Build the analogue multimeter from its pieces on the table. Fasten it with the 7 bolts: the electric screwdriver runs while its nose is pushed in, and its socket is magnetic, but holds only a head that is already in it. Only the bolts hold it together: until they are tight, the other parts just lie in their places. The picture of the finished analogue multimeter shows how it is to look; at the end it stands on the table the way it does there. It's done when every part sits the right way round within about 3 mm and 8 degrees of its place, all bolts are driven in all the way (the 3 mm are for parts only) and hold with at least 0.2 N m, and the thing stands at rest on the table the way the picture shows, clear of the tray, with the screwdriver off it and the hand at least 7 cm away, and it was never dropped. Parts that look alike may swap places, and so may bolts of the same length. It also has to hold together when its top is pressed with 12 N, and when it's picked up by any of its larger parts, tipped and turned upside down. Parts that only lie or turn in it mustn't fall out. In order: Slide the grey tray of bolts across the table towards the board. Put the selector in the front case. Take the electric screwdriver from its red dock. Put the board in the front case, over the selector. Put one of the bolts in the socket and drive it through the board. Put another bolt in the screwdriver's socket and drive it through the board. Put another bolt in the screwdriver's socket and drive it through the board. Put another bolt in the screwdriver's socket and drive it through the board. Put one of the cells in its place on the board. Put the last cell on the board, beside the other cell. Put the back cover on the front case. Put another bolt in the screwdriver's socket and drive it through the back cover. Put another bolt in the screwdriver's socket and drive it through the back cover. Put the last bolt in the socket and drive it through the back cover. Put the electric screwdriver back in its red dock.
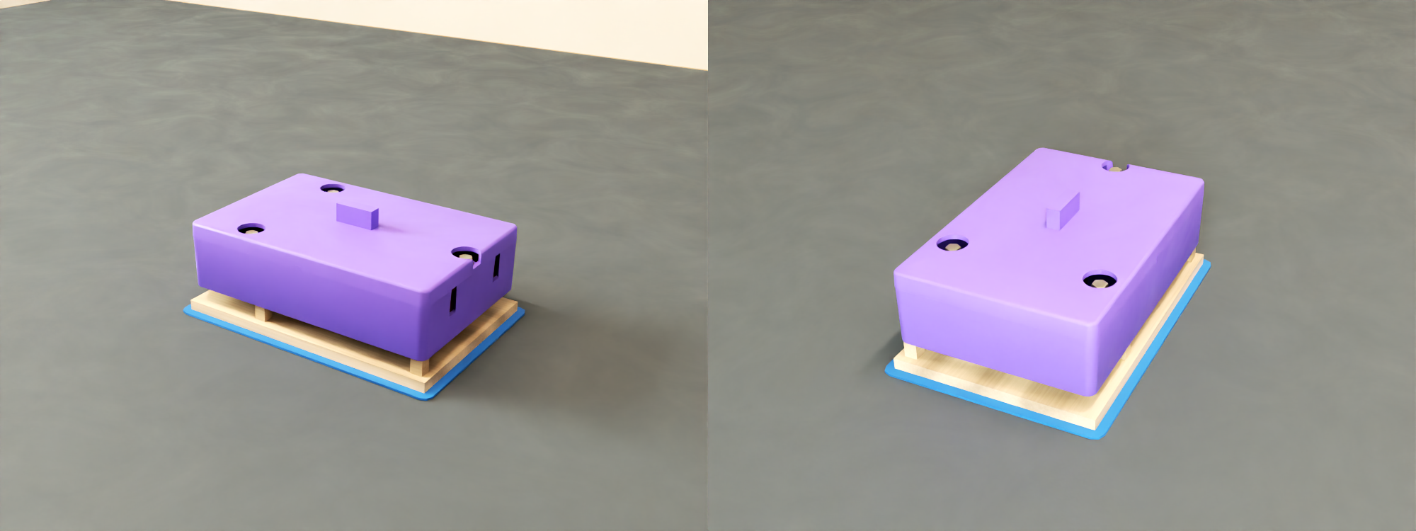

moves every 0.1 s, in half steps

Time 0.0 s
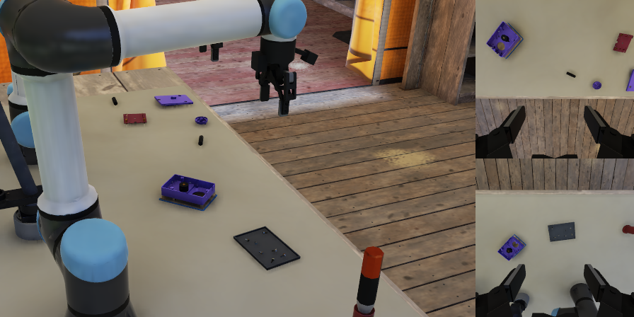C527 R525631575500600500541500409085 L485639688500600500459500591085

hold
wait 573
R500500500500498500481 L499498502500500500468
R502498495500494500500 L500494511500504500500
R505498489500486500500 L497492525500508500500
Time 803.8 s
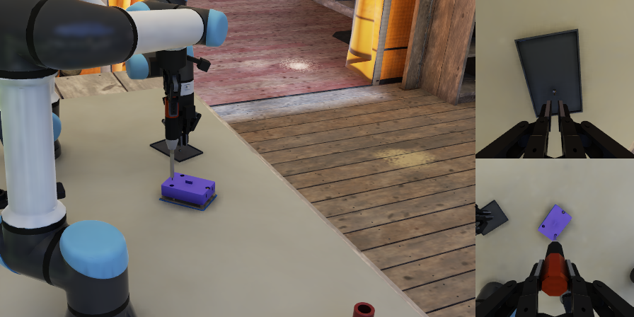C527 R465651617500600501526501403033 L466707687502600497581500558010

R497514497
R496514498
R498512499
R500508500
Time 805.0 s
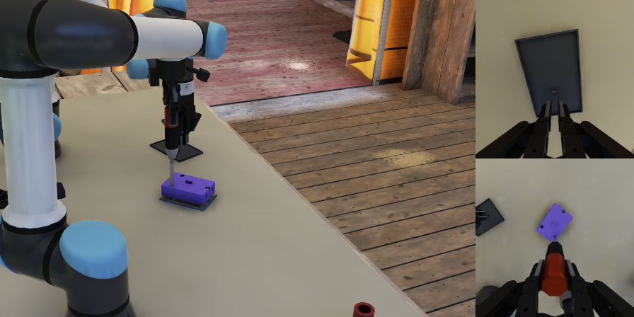C527 R464657616500600501526501403033 L466707687502600497581500558010

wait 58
R500500500
R500504500
R500508500
R500510500
hold
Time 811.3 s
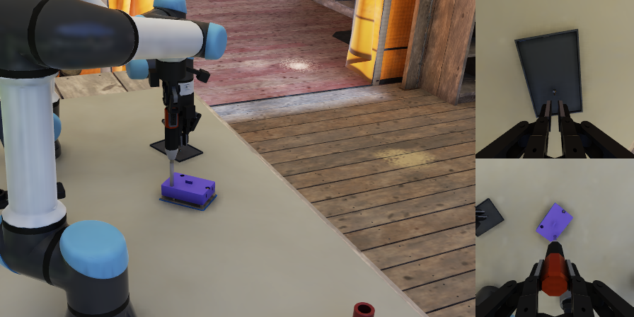C527 R464658617500600501526501403033 L466707687502600497581500558010

hold
hold
hold
hold
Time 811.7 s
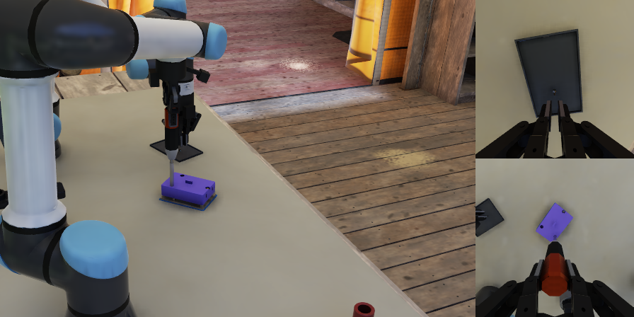C527 R465658617500600501526501403033 L466707687502600497581500558010

hold
hold
R500506500
R500508500 L500504500
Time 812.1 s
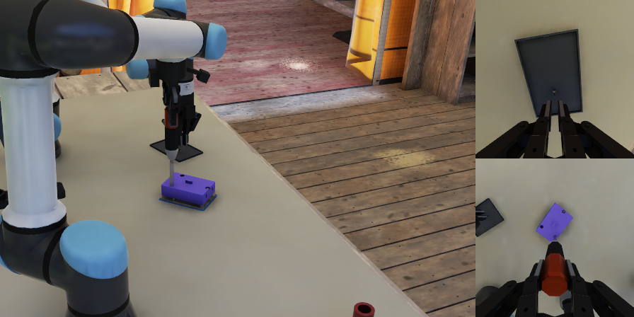C527 R465658617500600501526501403033 L466707687502600497581500558010

L500508500
L498512499
L500512500
R500508500 L500512500
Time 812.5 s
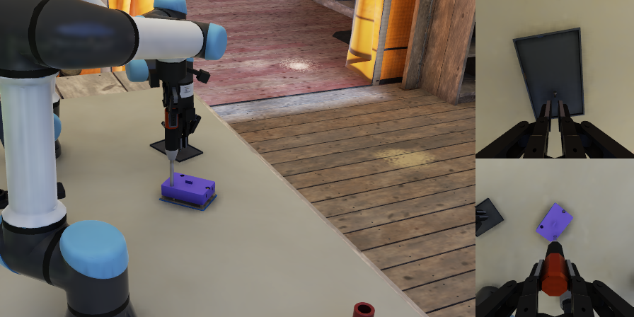C527 R465658617500600501526501403033 L466709687502600497581500558010

L500510500
L501510498
L501510498
R499508497 L500512500
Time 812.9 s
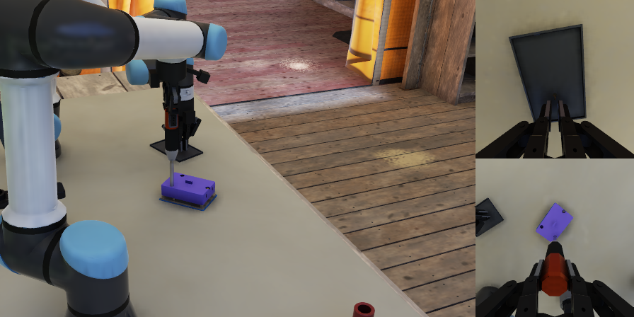C527 R465658617500600501526501403033 L466712687502600497581500558010

L498510499
L500508500
R500508500 L500506500
hold
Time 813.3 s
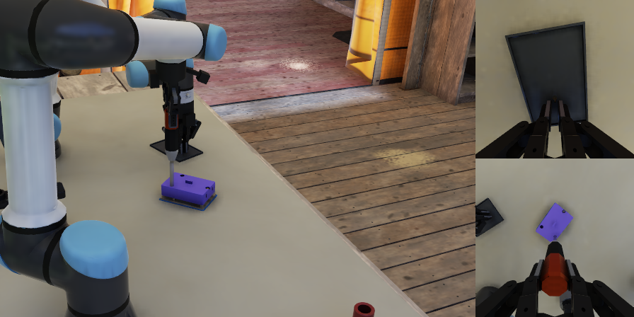C527 R465659617500600501526501403033 L466714687502600497581500558010

L500502500
L500504500
L500500500
hold
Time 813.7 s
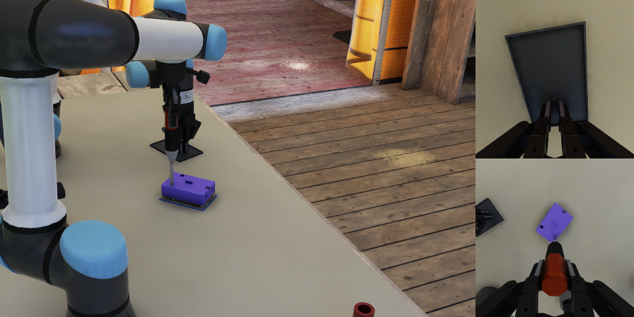C527 R465659617500600501526501403033 L466714687502600497581500558010

hold
hold
hold
hold
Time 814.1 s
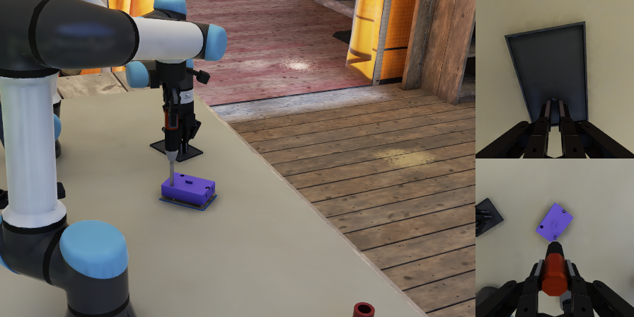C527 R465659617500600501526501403033 L466714687502600497581500558010

hold
R500508500
hold
hold
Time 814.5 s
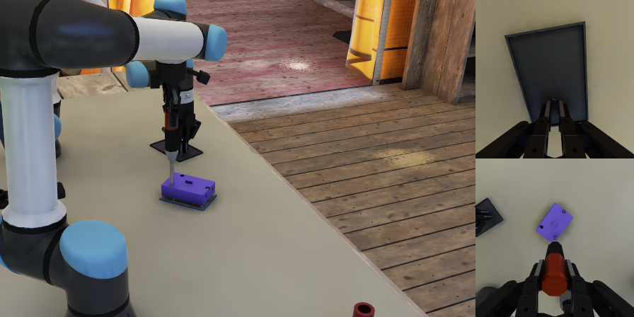C527 R465659617500600501526501403033 L466714687502600497581500558010

R499508497
hold
hold
R500508500
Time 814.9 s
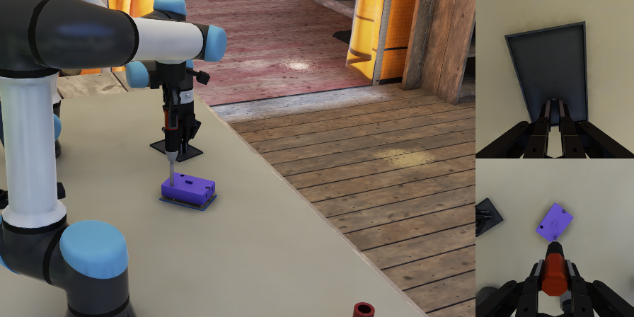C527 R464659617500600501526501403033 L466714687502600497581500558010

hold
hold
hold
R500510500
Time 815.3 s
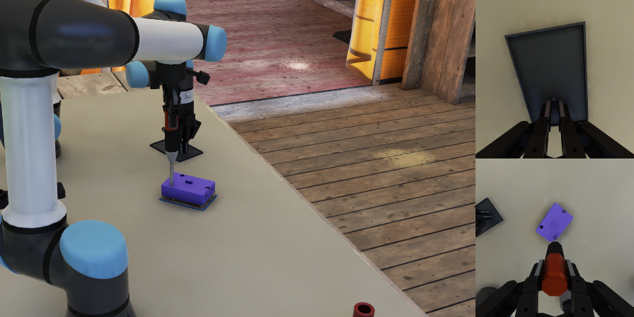C527 R465659617500600501526501403033 L466714687502600497581500558010

hold
hold
hold
hold
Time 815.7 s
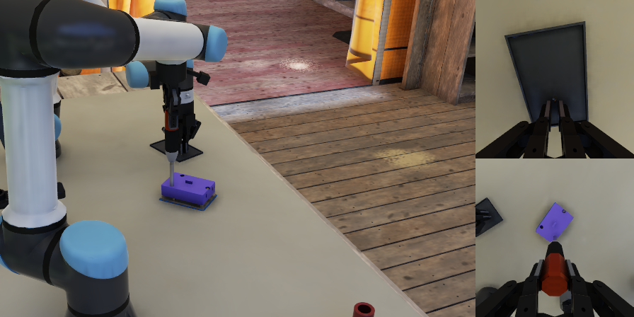C527 R465660617500600501526501403033 L466714687502600497581500558010

R499508497
hold
hold
R500508500
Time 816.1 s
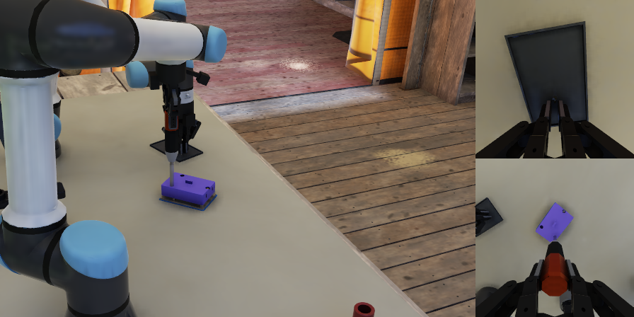C527 R464660617500600501526501403033 L466714687502600497581500558010

hold
hold
hold
hold
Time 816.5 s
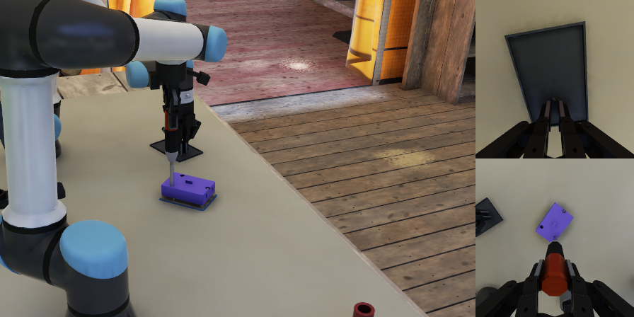C527 R465660617500600501526501403033 L466714687502600497581500558010

hold
hold
hold
L498500499500500500495
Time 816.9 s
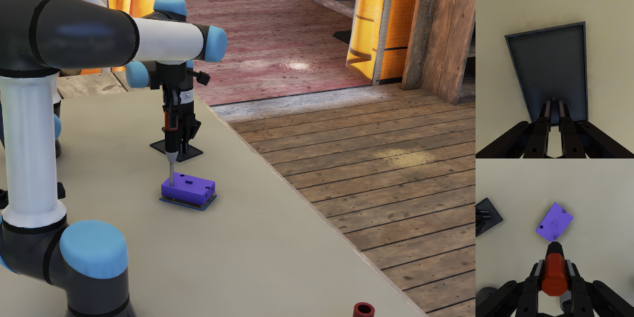C527 R465660617500600501526501403033 L466714687502600497581500558010

L498500499500500500495
hold
hold
hold
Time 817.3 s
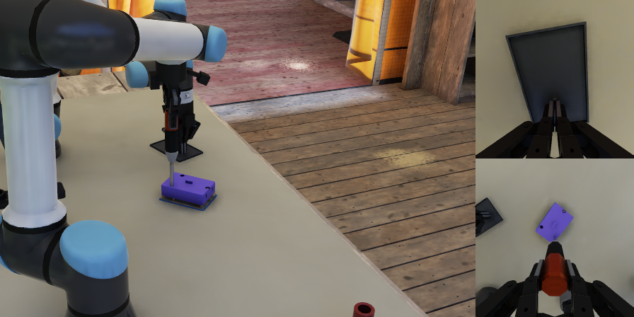C527 R465660617500600501526501403033 L466714687502600497581500558002

hold
hold
hold
hold
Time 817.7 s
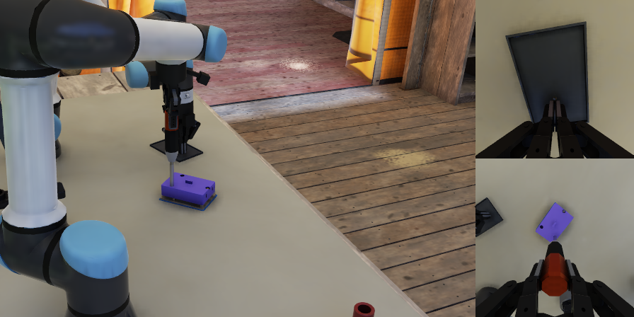C527 R465660617500600501526501403033 L466714687502600497581500558002

hold
hold
hold
hold
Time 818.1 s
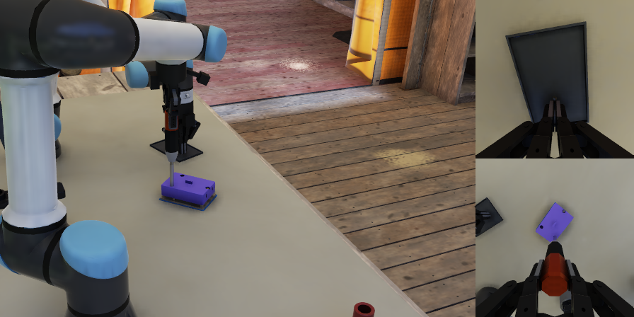C527 R465660617500600501526501403033 L466714687502600497581500558002

hold
hold
hold
hold
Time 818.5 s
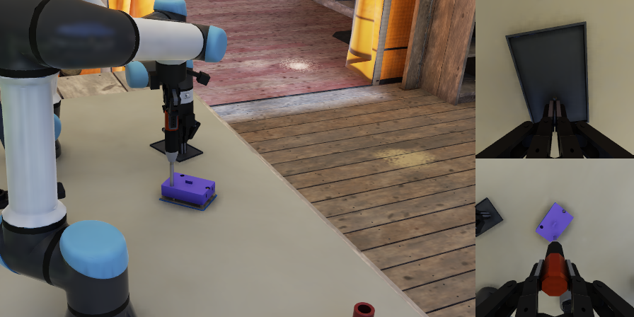C527 R465660617500600501526501403033 L466714687502600497581500558002

hold
hold
hold
hold
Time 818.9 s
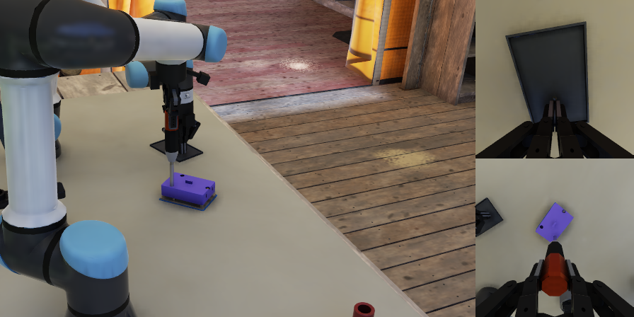C527 R465660617500600501526501403033 L466714687502600497581500558002

hold
hold
hold
hold
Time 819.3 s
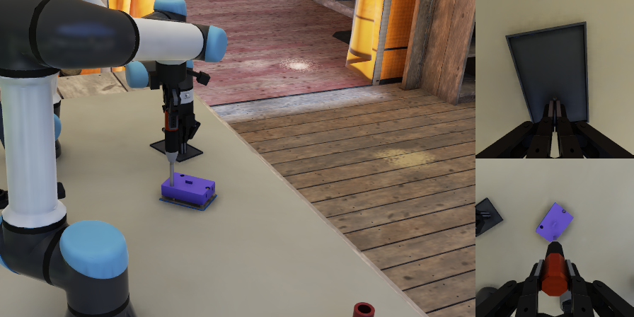C527 R465660617500600501526501403033 L466714687502600497581500558002

hold
hold
hold
hold
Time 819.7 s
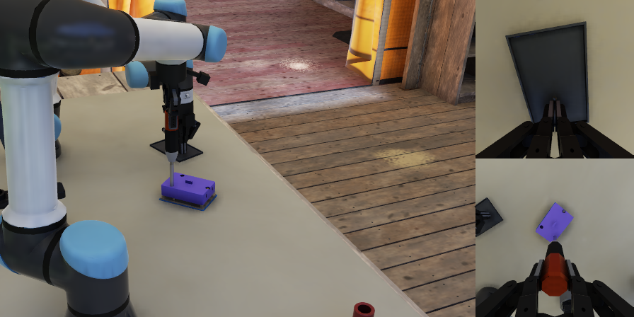C527 R465660617500600501526501403033 L466714687502600497581500558002

hold
hold
hold
hold
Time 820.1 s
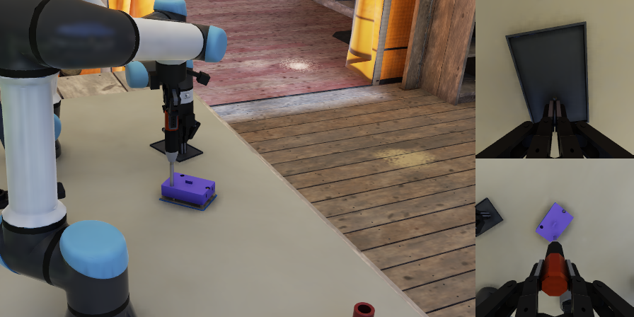C527 R465660617500600501526501403033 L466714687502600497581500558002

hold
hold
hold
hold
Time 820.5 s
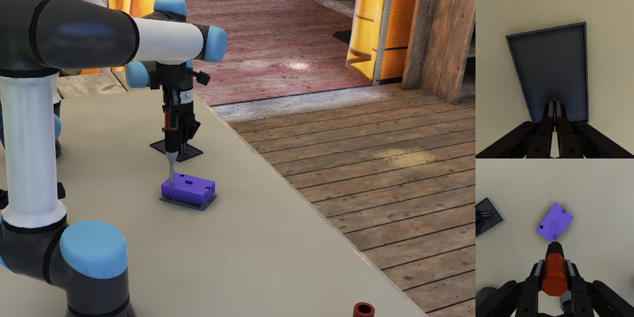C527 R465660617500600501526501403033 L466714687502600497581500558002

hold
hold
hold
hold
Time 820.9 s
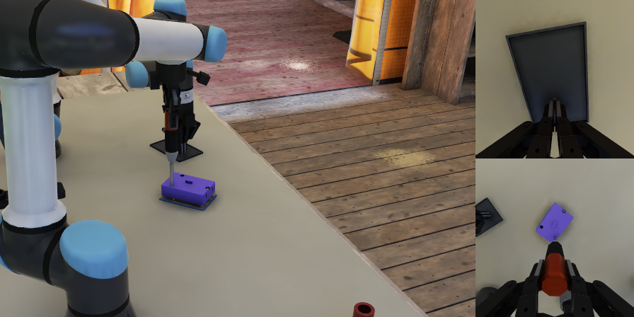C527 R465660617500600501526501403033 L466714687502600497581500558002

hold
hold
hold
hold
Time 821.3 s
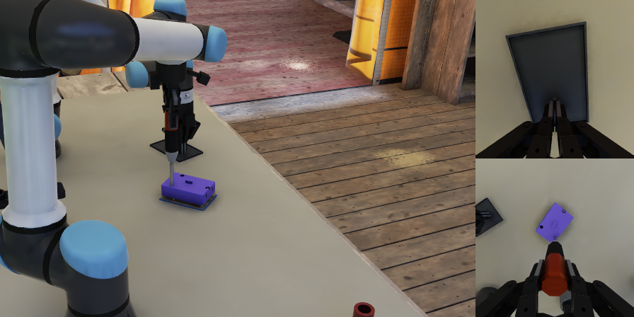C527 R465660617500600501526501403033 L466714687502600497581500558002

hold
hold
hold
hold
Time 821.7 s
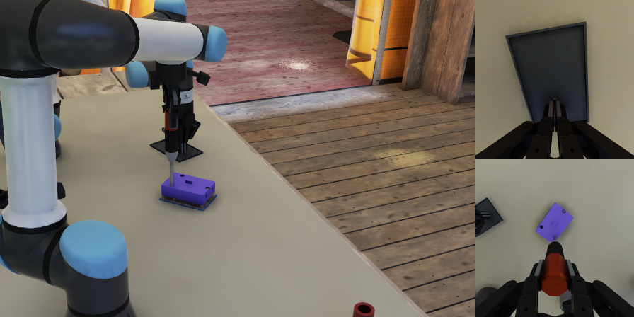C527 R465660617500600501526501403033 L466714687502600497581500558002

hold
hold
hold
hold
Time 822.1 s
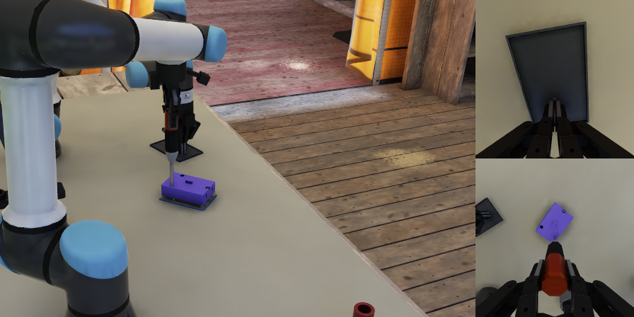C527 R465660617500600501526501403033 L466714687502600497581500558002

hold
hold
hold
hold
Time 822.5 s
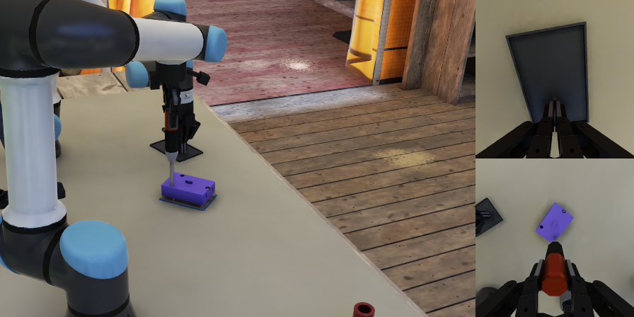C527 R465660617500600501526501403033 L466714687502600497581500558002

hold
hold
hold
hold
